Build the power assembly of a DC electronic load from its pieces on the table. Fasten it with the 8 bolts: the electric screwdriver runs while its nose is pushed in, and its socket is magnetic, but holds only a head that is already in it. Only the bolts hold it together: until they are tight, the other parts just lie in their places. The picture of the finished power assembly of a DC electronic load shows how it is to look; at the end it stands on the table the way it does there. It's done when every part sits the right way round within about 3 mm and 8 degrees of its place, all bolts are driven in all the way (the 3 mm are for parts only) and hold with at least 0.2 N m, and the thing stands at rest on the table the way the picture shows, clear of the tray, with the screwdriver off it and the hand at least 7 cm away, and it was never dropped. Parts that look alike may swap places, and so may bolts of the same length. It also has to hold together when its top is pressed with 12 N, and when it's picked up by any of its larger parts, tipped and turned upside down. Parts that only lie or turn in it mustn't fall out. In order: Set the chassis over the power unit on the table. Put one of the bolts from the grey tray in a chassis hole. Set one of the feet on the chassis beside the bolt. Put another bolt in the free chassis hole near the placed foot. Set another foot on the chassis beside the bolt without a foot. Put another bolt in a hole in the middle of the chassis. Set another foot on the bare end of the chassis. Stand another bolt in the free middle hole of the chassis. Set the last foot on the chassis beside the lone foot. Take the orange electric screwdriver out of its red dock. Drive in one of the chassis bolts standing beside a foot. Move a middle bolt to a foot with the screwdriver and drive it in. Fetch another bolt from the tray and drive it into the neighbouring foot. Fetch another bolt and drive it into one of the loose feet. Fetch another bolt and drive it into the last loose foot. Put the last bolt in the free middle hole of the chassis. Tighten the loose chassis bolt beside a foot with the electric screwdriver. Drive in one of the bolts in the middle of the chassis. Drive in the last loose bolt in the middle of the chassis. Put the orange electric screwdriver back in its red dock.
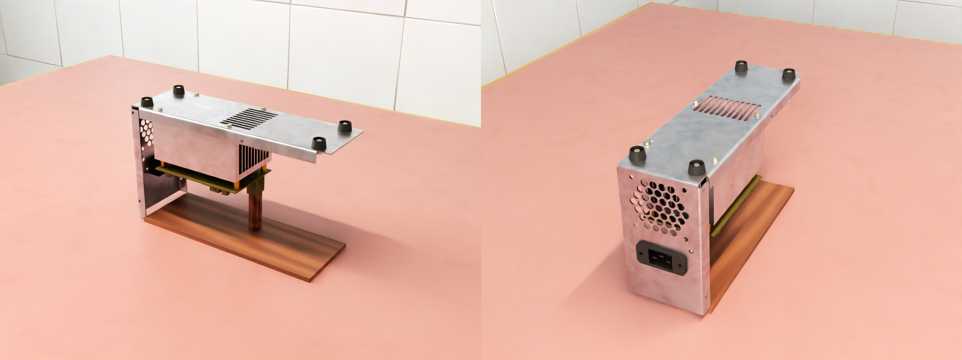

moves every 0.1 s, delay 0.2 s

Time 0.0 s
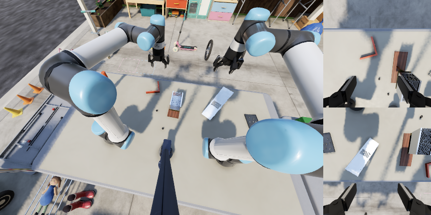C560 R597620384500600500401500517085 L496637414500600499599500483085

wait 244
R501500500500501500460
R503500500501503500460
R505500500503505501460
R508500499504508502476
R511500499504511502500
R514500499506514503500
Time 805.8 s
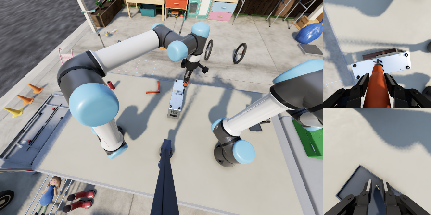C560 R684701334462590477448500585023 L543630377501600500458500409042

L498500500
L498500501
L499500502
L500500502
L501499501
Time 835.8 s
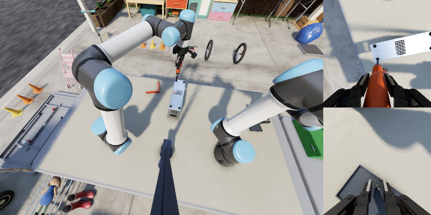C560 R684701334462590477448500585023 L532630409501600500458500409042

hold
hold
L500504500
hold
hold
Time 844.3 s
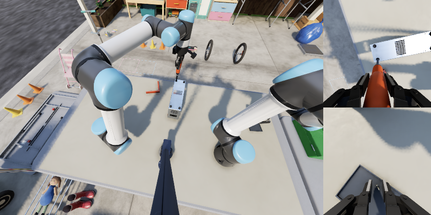C560 R684701334462590477448500585023 L532631410501600500458500409042

L500504500
L500505500
hold
hold
hold
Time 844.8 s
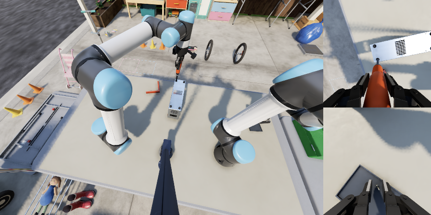C560 R684701334462590477448500585023 L532631409501600500458501409042

L500505500500501500500
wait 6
L500505500
hold
L500505500500501500500
hold
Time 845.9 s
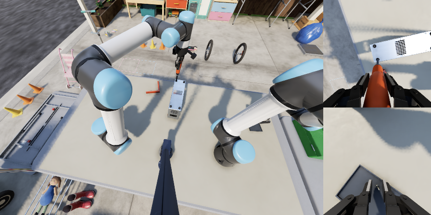C560 R684701334462590477448500585023 L532631409501600500458501409042

hold
hold
hold
hold
hold
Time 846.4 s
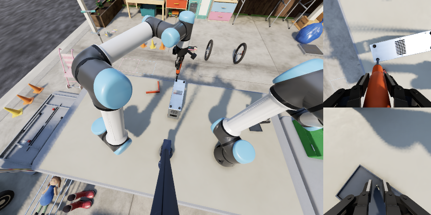C560 R684701334462590477448500585023 L532631409501600500457501410042

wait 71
L499502500
L499497500
L499493500
L500492500
L500490500
hold
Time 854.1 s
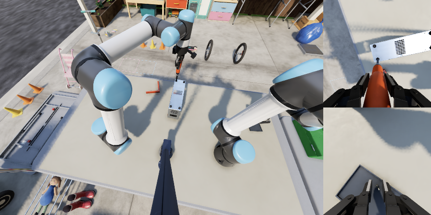C560 R684701334462590477448500585023 L532630409501600500457501410042

hold
hold
hold
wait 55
R500500500500500500490
R500503500
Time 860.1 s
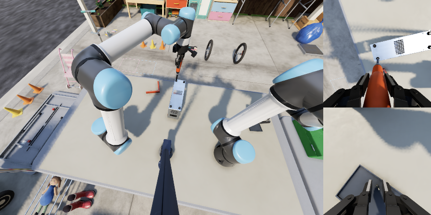C560 R684701334462590477448500585023 L532628409501600500457501410042

R500505500500499500500
R500506500
R500505500
R499504500
R500503500
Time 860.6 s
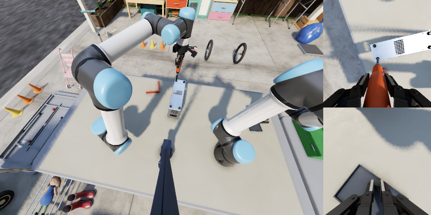C560 R684703334463590477447500585013 L532628409501600500457501410042

R500503500
R500503500
R500503500
R500500500
hold
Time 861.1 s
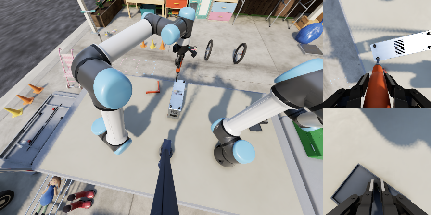C560 R684705334463590477447500585013 L532628409501600500457501410042

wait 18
R500501500
hold
hold
hold
hold
hold
hold
hold
hold
R500501500500499500494
R500501500500499500494
R500501500500500500494
hold
hold
hold
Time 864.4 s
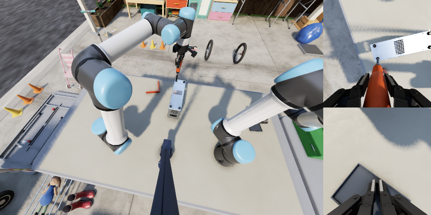C560 R684705334463590476446500584007 L532628409501600500457501410042

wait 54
R500499500
R500495500500499500500
R500493500500496500500
R502495499500493499500
R503498498501490499500
R504499498501486499500
R504500497500484500500
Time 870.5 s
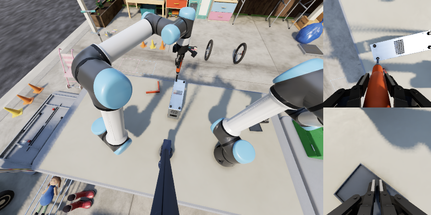C560 R684703333465590474442500581007 L532628409501600500457501410042

R503500497500483500500
R504499498500482500500
R504499498499482500500
R504500497499482500500
R504500497500482500500
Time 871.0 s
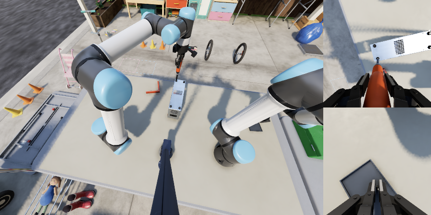C560 R686702332474590466421500561007 L532628409501600500457501410042

R504500498500482500500
R505500498500482499500
R505500498500482499500
R505500497500482499500
R504500497500483500500
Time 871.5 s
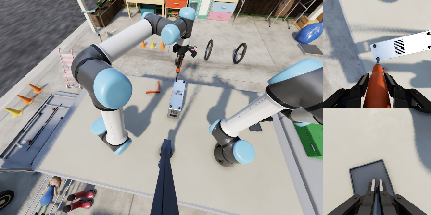C560 R689702331486590459405499531007 L532628409501600500457501410042

R504500498500485500500
R503501498499487500500
R502501498499489500500
R502501499499492499500
R501502500500495499500
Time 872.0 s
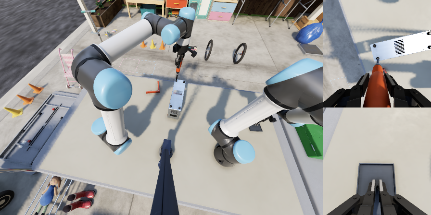C560 R691703329500590456400499499007 L532628409501600500457501410042

R500504500500497500500
R500505500
R500505500
hold
hold
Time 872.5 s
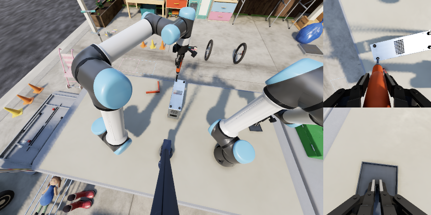C560 R691704329503590456400500492007 L532628409501600500457501410042

hold
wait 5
R500500500500500500508
hold
hold
hold
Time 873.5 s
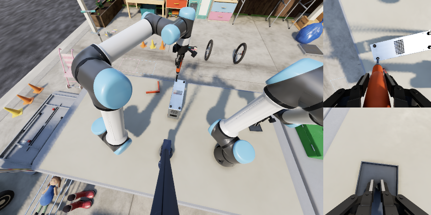C560 R691705329503590456400500492016 L532628409501600500457501410042

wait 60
R501496500
R501490499
R500486501500503500508
R498485503501507500500
R497488506502511500500
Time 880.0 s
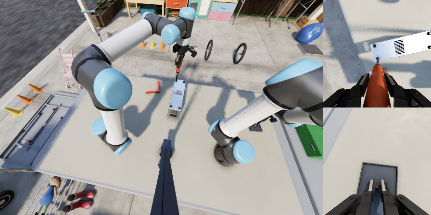C560 R692701329503590456400500494020 L532628409501600500457500410042

R498492508503515499500
R498496508503517500500
R497497509503518500500
R497497510502518500500
R497497510501519500500
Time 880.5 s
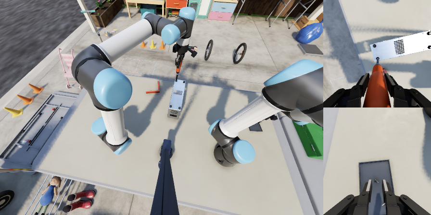C560 R690697333494592461402501518023 L532628409501600500457501410042

R498497510501519501500
R497497510501519501500
R497497510501519501500
R498497509500519502500
R498496509499519502500
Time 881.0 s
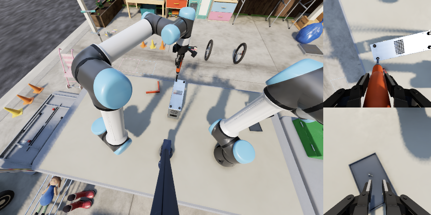C560 R688695338481592467414500551023 L532628409501600500457501410042

R498496510499519502500
R498497510498518502500
R497498508498517503500
R497504506498514502500
R499513505499509501500
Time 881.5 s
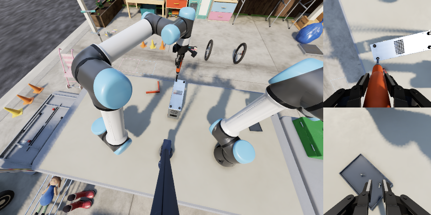C560 R687694343468591473436500577023 L532628409501600500457501410042

R499518503500505501500
R499516501
R500511500
R500505500500500500500
hold
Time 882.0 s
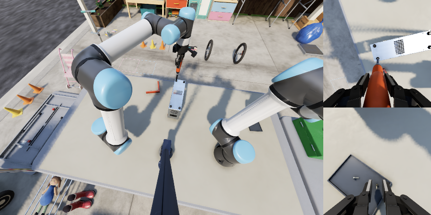C560 R686701345463590476447500585023 L532628409501600500457501410042

hold
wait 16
R500500500500500500489
R500502500
R500504499500501500500
R499505499500502500500
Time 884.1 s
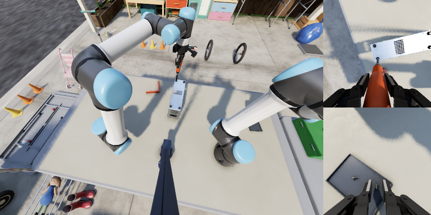C560 R686701345463590476447500585011 L532628409501600500457501410042

R499505499500502500500
R500505500
R501504500
R500503500
R500502500
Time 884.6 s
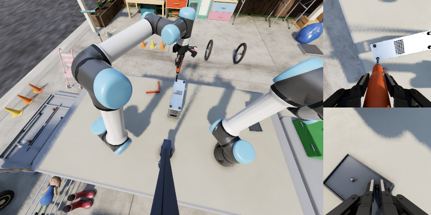C560 R686704345462590477449500586012 L532628409501600500457501410042

R500502500
R500503500
R500500500
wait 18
R500501500
hold
hold
hold
hold
hold
hold
hold
hold
hold
hold
R500501500500500500494
R500501500500500500494
hold
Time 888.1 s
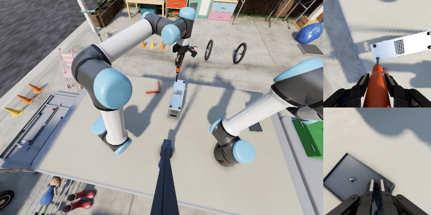C560 R686705345462590477449500586012 L532628409501600500457501410042

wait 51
R500501500
hold
hold
hold
hold
hold
R500499500
R500495500500499500500
R500493500500495499500
R500495500501491499500
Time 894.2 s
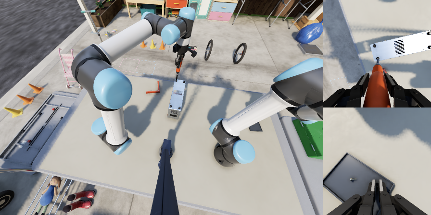C560 R686704345462590477448500586007 L532628409501600500457501410042

R500499500501488499500
R501500500500486500500
R500500500499483500500
R500500500499482500500
R500500499500482500500
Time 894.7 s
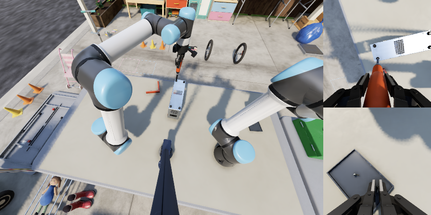C560 R687703345468590471432500573007 L532628409501600500457501410042

R501500499500482500500
R501500500500482500500
R500500500500482500500
R500500499500482499500
R500500500500481499500
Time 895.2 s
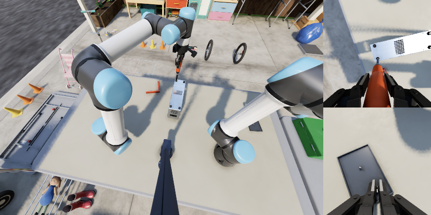C560 R687703344480590461411500546007 L532628409501600500457501410042

R500500500500481500500
R500500500500482500500
R500500500500482500500
R500500500500482500500
R501500500500483499500
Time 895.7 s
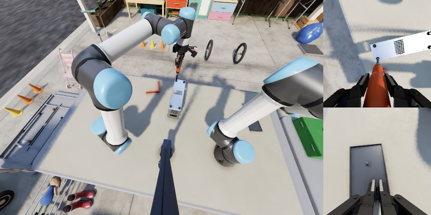C560 R687703344494590457401499513007 L532628409501600500457501410042

R500500501500484499500
R500500500499487500500
R500500500499490500500
R500501500500493499500
R500502500500495499500
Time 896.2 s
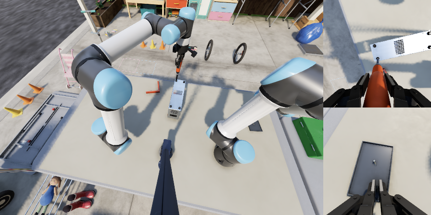C560 R687703344506590456401499484007 L532628409501600500457501410042

R500504500
R499505500
R500504500
R500502500
hold
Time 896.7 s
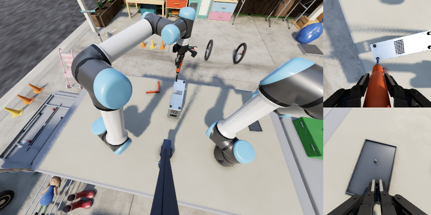C560 R687704344510590457402500478007 L532628409501600500457501410042

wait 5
R500500500500500501500
R500500500500500501508
hold
hold
hold
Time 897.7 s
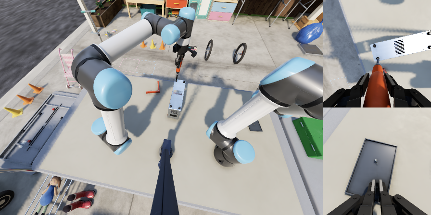C560 R687705344509590457402499478011 L532628409501600500457501410042

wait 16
R500497500
R501491500
R501487500501502499508
R500487499503505499500
R500489498506509498500
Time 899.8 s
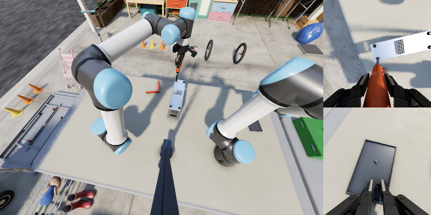C560 R687703344509590457402500478015 L532628409501600500457500410042

R501494498507512498500
R501499497508514498500
R501500497509516498500
R501499497509517498500
R501499497509516498500
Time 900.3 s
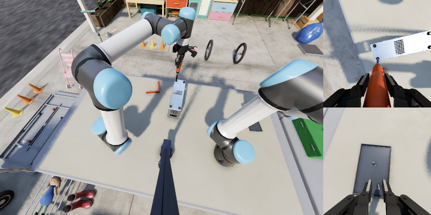C560 R687699343506594465400504496023 L532628409501600500457500410042

R502499496509516499500
R501499496508517500500
R501499497508517500500
R501498497508517501500
R500499496508517502500
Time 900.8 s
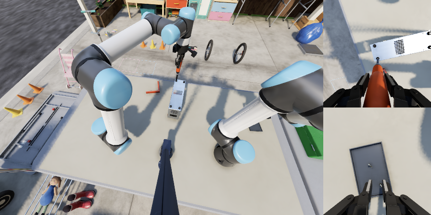C560 R688698342499598480404505528023 L532628409501600500457500410042

R501499497508517502500
R501499497507517502500
R501500497507517503500
R501499497507517503500
R502499497507518504500
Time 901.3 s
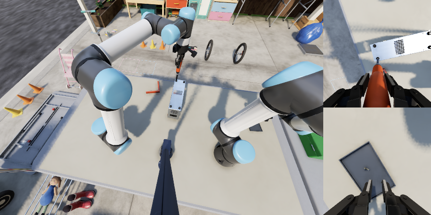C560 R688698340492600497420496560023 L532628409501600500457501410042

R501499497507517504500
R500500497506517505500
R500500497506516506500
R501499497506516506500
R501499497506517506500
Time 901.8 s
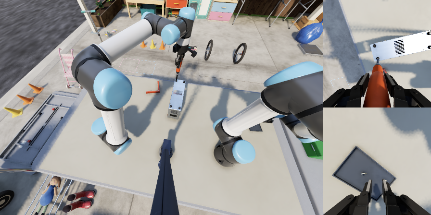C560 R689697338487598512442483580023 L532628409501600500457501410042

R501499496505517507500
R501499496505516508500
R501499497505516508500
R501499497505516509500
R501498497505516509500
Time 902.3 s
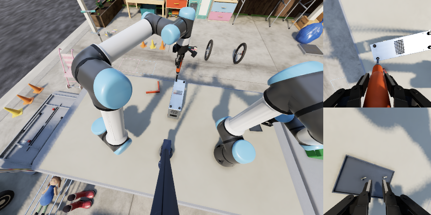C560 R690697336480594528476468591023 L532628409501600500457501410042

R501498497505515510500
R501499497504515510500
R501499496504515511500
R501499496504515511500
R501499497504514511500
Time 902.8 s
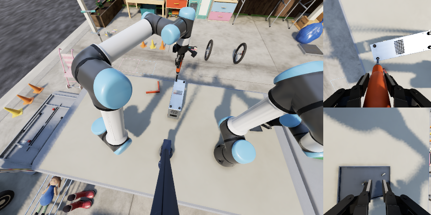C560 R690696335475588541506459591023 L532628409501600500457501410042

R501499497504514512500
R501499496503514513500
R501499496503514513500
R500499497503513513500
R500499497503512513500
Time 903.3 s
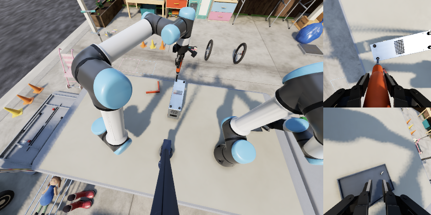C560 R690695333469577555543459581023 L532628409501600500457501410042

R501499497503512514500
R501499496503512515500
R501498497503511515500
R501498497502511515500
R501499497502511515500
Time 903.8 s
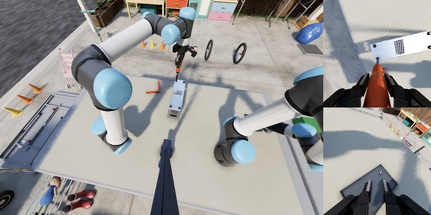C560 R691695331465567566567469567023 L532628409501600500457501410042

R501499497502510515500
R501499496502509515500
R501500496502508515500
R501505497502507513500
R501513498502505509500
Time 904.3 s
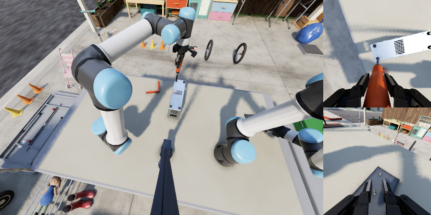C560 R691694330462554575585489551023 L532628409501600500457501410042

R501518499501502505500
R500517499
R499511500
R499505500
hold
